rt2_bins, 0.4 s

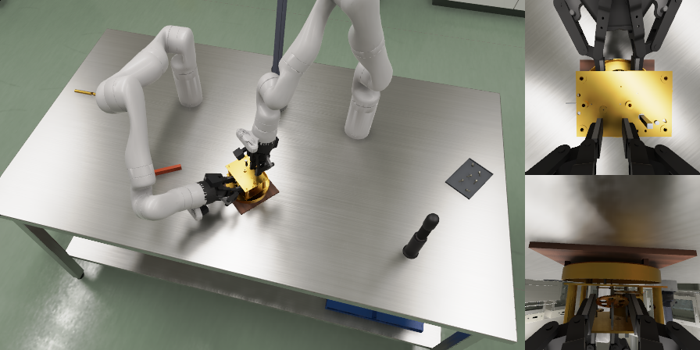R 444 -32 64, -69 56 -46, -61 -79 -3, 40. L 389 30 111, 16 -14 -98, -66 -75 0, 24. Camera 1139 258 1235, -54 -15 -83, -25 97 -1

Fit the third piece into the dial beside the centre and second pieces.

0 126 130 129 128 128 128 163 128 128 128 128 128 128 183
